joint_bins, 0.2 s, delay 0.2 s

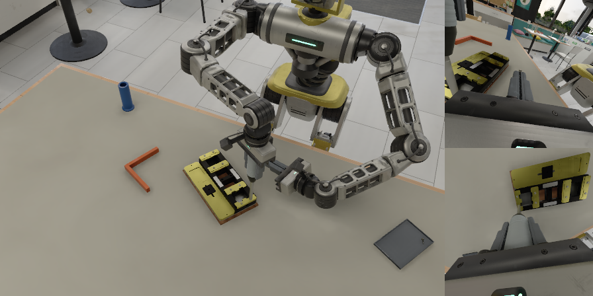R joints 93 8 -91 72 -86 90 -86, 489 10 942, 0 0 -100, -50 -87 0, 38. L joints 43 36 -62 84 -43 68 -90, 382 19 864, -33 -93 -17, -94 32 8, 2. Torso joints 375. Base. Camera 1163 249 1799, -61 -30 -74, -45 89 0

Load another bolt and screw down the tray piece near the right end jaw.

128 128 128 128 128 128 128 64 128 128 129 129 128 127 126 0 128 128 128 128
